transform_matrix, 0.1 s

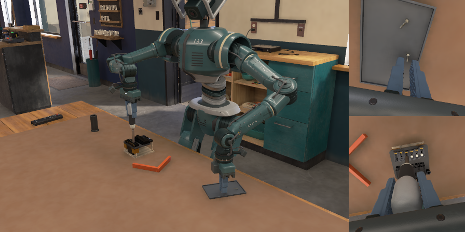R 414 -83 206, 0 0 -100, 2 -100 0, 35. L 358 452 25, 0 0 -100, 45 90 0, 11. Base. Camera 1211 1233 722, -59 -74 -33, -77 63 -3
right matrix: 1.000 0.024 0.000 0.414 0.024 -1.000 -0.003 -0.083 0.000 0.003 -1.000 0.206; gripper: 0.035
left matrix: -0.895 0.445 0.001 0.358 0.445 0.895 -0.002 0.452 -0.002 -0.001 -1.000 0.025; gripper: 0.011
base: 0.000 0.000 0.000

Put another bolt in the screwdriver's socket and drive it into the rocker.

right matrix: 1.000 0.023 -0.007 0.413 0.023 -1.000 0.001 -0.083 -0.007 -0.001 -1.000 0.201; gripper: 0.000
left matrix: -0.895 0.446 0.000 0.358 0.446 0.895 -0.002 0.452 -0.001 -0.002 -1.000 0.019
